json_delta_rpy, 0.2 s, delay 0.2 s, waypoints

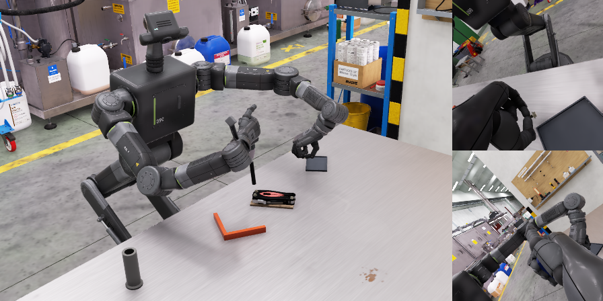R 448 10 271, -94 34 -5, 33 93 16, 0, tips 55 100 78, 21 40 76, 5 38 76, -11 36 75, -29 51 80. L 522 277 42, 0 1 -100, 84 55 1, 0, tips 18 -40 106, 19 -54 107, 7 -45 63, -10 -43 56, -22 -42 51. Base. Camera 1614 -1186 973, -64 63 -44, 72 70 -5

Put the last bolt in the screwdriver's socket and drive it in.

{"right": {"position": {"x": -68.4, "y": 20.7, "z": -29.4}, "rotation": {"roll": -1.4, "pitch": -16.8, "yaw": 5.8}, "thumb": {"thumb_x": 1.4, "thumb_y": -0.4, "thumb_z": 0.4}, "index": {"index_x": 0.0, "index_y": 0.7, "index_z": -1.5}, "middle": {"middle_x": 0.1, "middle_y": 1.0, "middle_z": -3.1}, "ring": {"ring_x": -0.5, "ring_y": 0.6, "ring_z": -2.5}, "little": {"little_x": 0.1, "little_y": -0.3, "little_z": -0.7}}, "left": {"position": {"x": 13.7, "y": -37.5, "z": 1.9}, "rotation": {"roll": -0.2, "pitch": 0.1, "yaw": 18.4}, "grip": 0.01, "thumb": {"thumb_x": 0.4, "thumb_y": -4.0, "thumb_z": -1.5}, "index": {"index_x": 0.9, "index_y": 5.8, "index_z": -3.8}, "middle": {"middle_x": 0.0, "middle_y": 0.8, "middle_z": 0.7}, "ring": {"ring_x": -0.5, "ring_y": 0.5, "ring_z": 0.1}, "little": {"little_x": 0.6, "little_y": 0.9, "little_z": 0.6}}, "base": {"forward": -0.3, "left": 0.0, "turn_left": 0.0}}
